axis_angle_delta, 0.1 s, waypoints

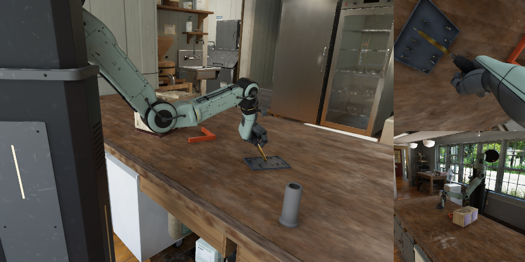R 395 -634 43, 30 -79 -53, 17 59 -79, 0, tips 44 76 123, 27 49 78, 7 48 78, -13 45 72. Base. Camera -622 -312 425, 95 -3 -32, -3 -100 2

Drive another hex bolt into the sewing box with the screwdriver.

position: 0.7 0.7 0.9; rotation: 0.45 0.89 0.09 0.7; thumb: -0.1 0.3 -0.2; index: 0.0 0.7 -0.8; middle: 0.0 0.7 -0.8; ring: -0.1 0.8 -0.7
